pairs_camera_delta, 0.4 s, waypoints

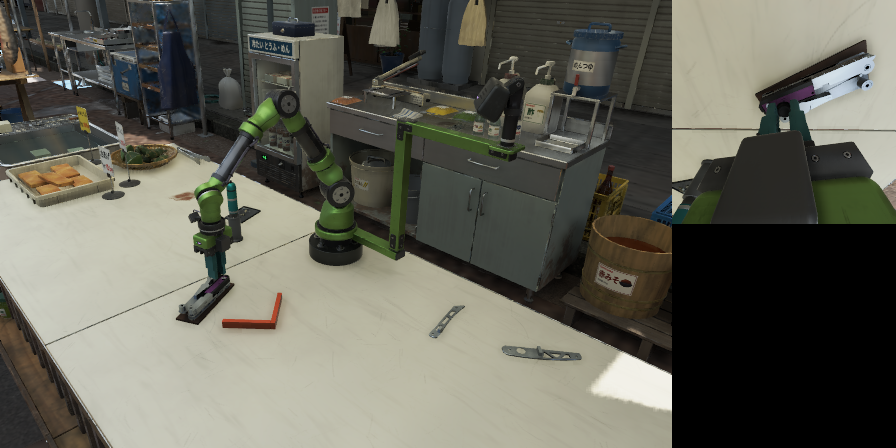R -321 127 1336, -1 90 44, -56 36 -75, 18. Camera 785, 1 -89 -45

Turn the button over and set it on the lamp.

position x=-1 y=+13 z=+7 grip=-6
